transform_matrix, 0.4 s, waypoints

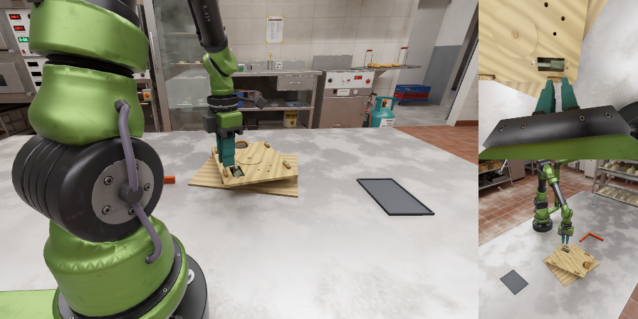R 323 -104 82, 0 -2 -100, -91 -42 0, 16. Camera -174 -122 314, 90 -2 -43, -3 -100 -1
matrix: 0.420 -0.908 0.003 0.323 -0.907 -0.420 -0.015 -0.104 0.015 0.004 -1.000 0.082; gripper: 0.016

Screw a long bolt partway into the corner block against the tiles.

matrix: 0.599 -0.801 0.000 0.322 -0.801 -0.599 -0.001 -0.104 0.001 0.001 -1.000 0.076; gripper: 0.015
